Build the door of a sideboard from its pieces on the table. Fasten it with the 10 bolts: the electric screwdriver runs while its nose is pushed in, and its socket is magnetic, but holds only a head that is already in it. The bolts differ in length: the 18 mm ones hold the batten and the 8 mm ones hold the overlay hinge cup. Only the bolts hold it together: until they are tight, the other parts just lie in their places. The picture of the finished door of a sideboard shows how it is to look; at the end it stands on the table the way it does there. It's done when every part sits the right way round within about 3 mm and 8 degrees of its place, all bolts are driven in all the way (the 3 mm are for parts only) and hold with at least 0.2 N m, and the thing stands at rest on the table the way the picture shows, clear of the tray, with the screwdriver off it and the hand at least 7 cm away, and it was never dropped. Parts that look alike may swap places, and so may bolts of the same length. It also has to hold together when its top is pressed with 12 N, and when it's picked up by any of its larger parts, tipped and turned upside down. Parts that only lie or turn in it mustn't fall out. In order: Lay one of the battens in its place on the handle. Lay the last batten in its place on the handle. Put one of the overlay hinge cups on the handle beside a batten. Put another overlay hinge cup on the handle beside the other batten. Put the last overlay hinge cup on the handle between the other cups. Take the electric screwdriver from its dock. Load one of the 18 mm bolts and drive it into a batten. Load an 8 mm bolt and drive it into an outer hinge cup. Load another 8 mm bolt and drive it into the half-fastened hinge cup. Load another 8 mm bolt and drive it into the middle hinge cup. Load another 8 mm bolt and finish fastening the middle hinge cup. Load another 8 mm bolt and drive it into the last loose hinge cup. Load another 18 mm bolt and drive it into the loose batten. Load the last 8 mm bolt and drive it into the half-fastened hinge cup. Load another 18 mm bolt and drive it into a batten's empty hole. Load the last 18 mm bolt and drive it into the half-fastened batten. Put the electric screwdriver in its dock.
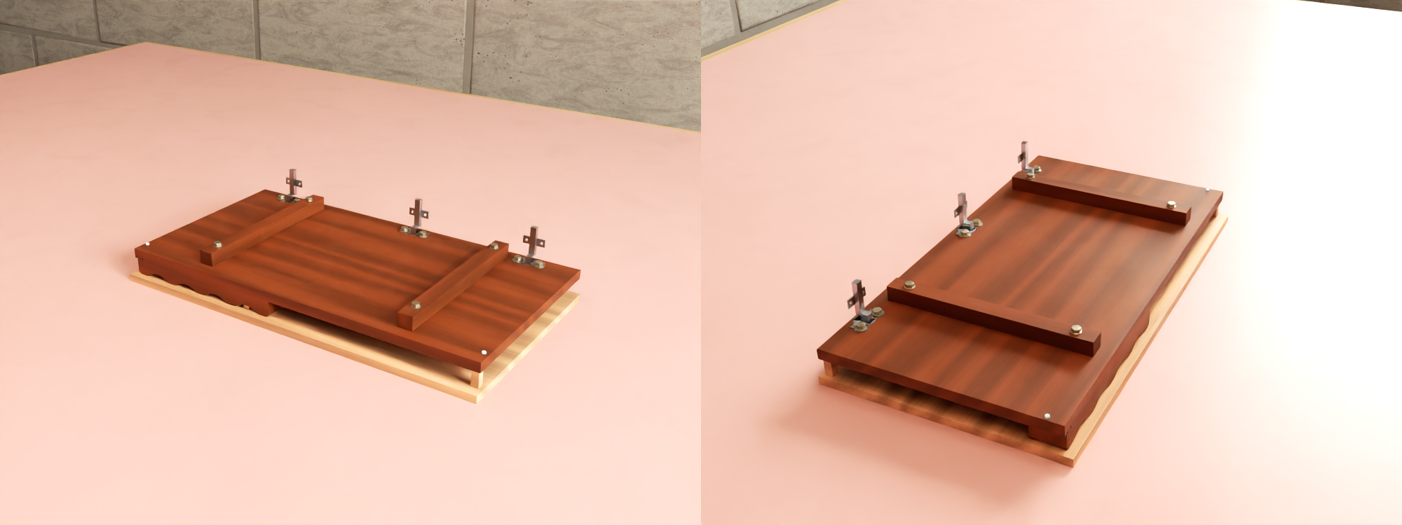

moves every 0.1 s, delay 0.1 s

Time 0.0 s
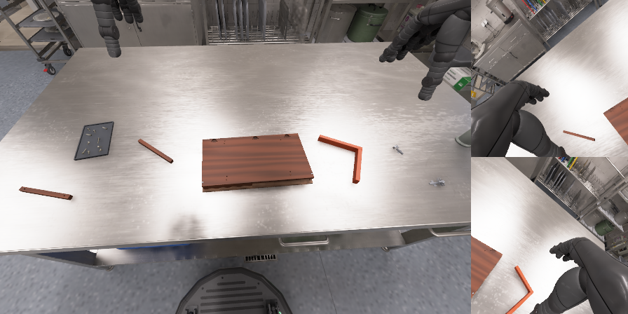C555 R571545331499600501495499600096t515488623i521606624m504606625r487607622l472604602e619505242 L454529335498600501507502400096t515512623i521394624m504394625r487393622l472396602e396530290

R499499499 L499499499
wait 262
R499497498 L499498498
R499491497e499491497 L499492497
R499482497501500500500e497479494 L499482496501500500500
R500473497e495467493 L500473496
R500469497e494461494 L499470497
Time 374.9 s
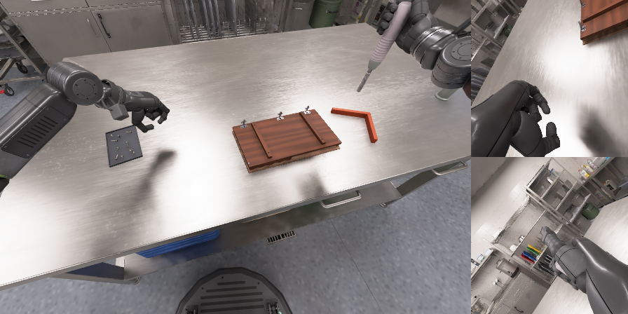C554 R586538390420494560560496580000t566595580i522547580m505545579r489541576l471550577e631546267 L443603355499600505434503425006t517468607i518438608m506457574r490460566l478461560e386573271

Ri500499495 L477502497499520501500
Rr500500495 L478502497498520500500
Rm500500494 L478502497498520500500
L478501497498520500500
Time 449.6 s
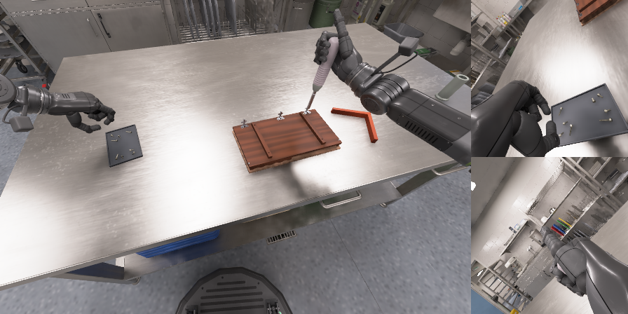C554 R550555383405490529530486594000t566595580i522540574m505536571r489532567l472542573e623562278 L405602354506599513429513431003t518466607i518440608m506457574r490460566l479461560e377569257

L490507511491485501500
L492508510492487501500
L493513508494489501500
R500498499 L495517506495491501500
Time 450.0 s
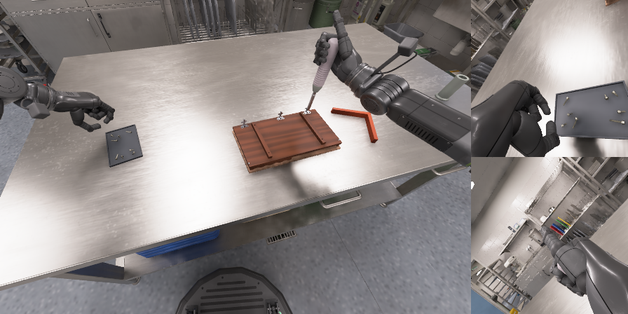C554 R550555383405490529530486594000t566595580i522540574m505536571r489532567l472542573e623562278 L402606358503600503441505419003t518466607i518440608m506457574r490460566l479461560e379569261

L496520503
L499518501499498501500
L500513500
L500508500
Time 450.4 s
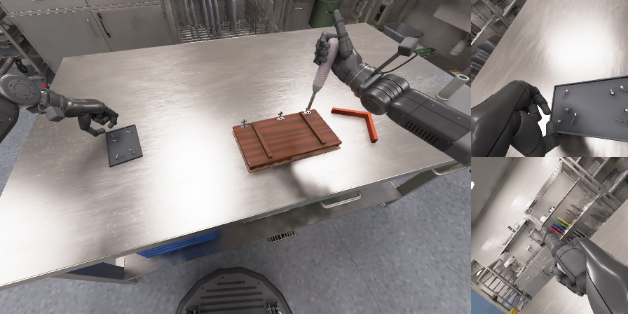C554 R550555383405491529530486594000t566595580i522540574m505536571r489532567l472542573e623562278 L401613360502600500446501416003t518466607i518440608m506457574r490460566l479461560e381571263

L500504499
L500501499
hold
hold
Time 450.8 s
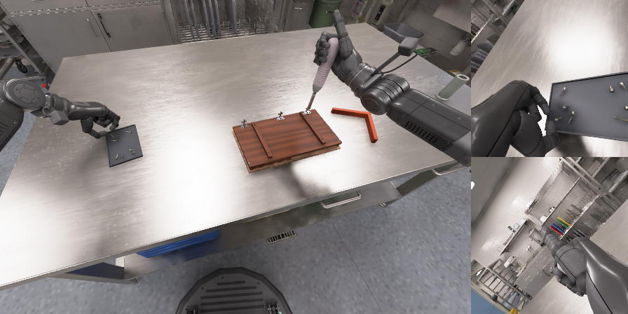C554 R550555383405490529530486594000t566595580i522540574m505536571r489532567l472542573e623562278 L400615360502600500446501416003t518466607i518440608m506457574r490460566l479461560e381572263

hold
hold
hold
hold
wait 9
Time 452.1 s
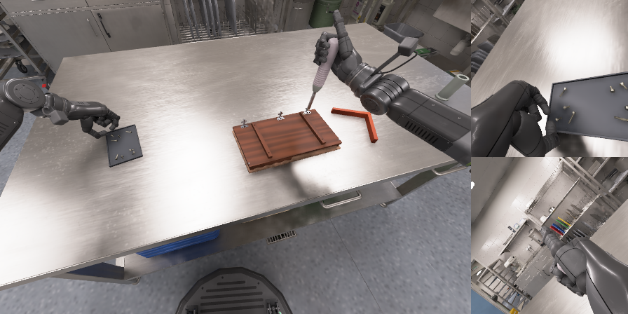C554 R550555383405490529530486594000t566595580i522540574m505536571r489532567l472542573e623562278 L400615360502600500446501416003t518466607i518440608m506457574r490460566l479461560e381572263

hold
hold
hold
hold
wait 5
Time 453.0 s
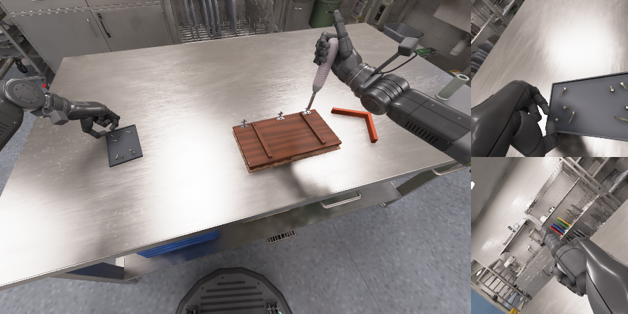C554 R550555383405490529530486594000t566595580i522540574m505536571r489532567l472542573e623562278 L400615360502600500446501416003t518466607i518440608m506457574r490460566l479461560e381572263

hold
hold
hold
hold
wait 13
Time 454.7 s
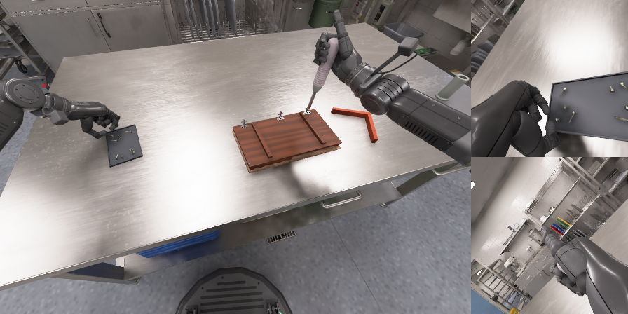C554 R550555383405490529530486594000t566595580i522540574m505536571r489532567l472542573e623562278 L400615360502600500446501416003t518466607i518440608m506457574r490460566l479461560e381572263

R500497498
R500492498
R499489497
R497489495
R495493493
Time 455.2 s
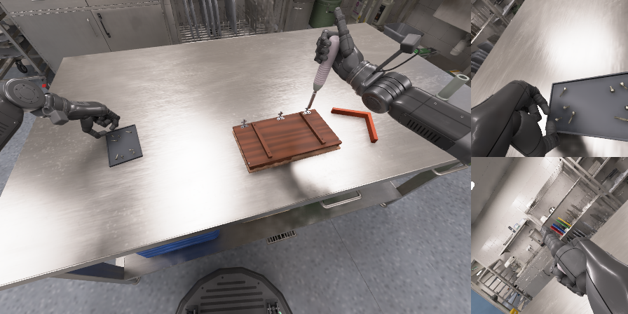C554 R550553383405490529530486594000t566595580i522540574m505536571r489532567l472542573e624561277 L400615360502600500446501416003t518466607i518440608m506457574r490460566l479461560e381572263

R495500494
R497506495
R498507497
R499504498
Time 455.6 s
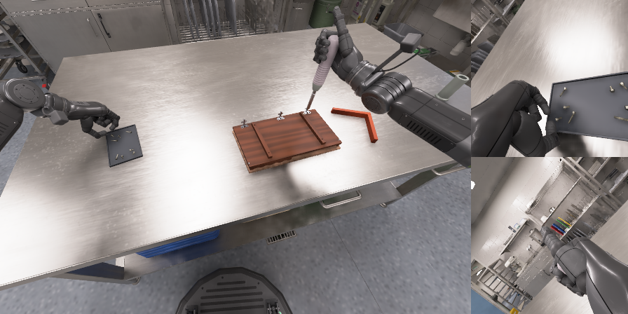C554 R549553382405491529530486594000t566595580i522540574m505536571r489532567l472542573e624563277 L400615360502600500446501416003t518466607i518440608m506457574r490460566l479461560e381572264

R499501499
hold
hold
hold
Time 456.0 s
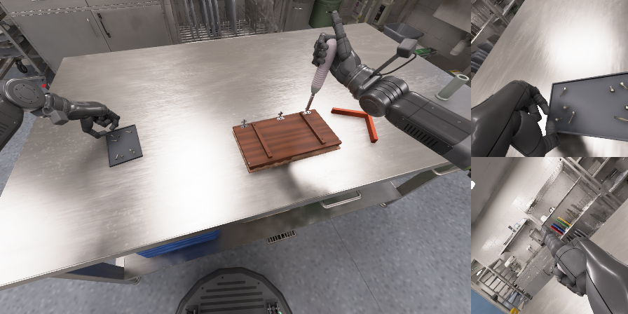C554 R549555381405490529530486594000t566595580i522540574m505536571r489532567l472542573e624564277 L400615360502600500446501416003t518466607i518440608m506457574r490460566l479461560e381572264

hold
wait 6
R500498498
hold
R500498498500500499500
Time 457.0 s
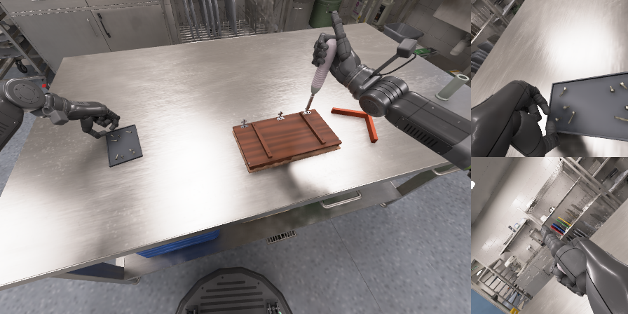C554 R549555381405491529530486594000t566595580i522540574m505536571r489532567l472542573e624564277 L400615360502600500446501416003t518466607i518440608m506457574r490460566l479461560e381572263

hold
hold
hold
hold
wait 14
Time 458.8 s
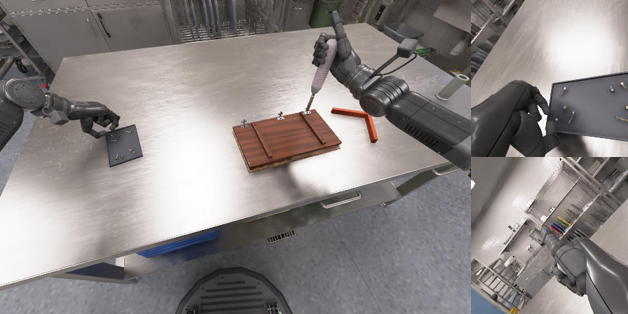C554 R549555381405491529530486594000t566595580i522540574m505536571r489532567l472542573e624564277 L400615360502600500446501416003t518466607i518440608m506457574r490460566l479461560e381572263

hold
hold
hold
hold
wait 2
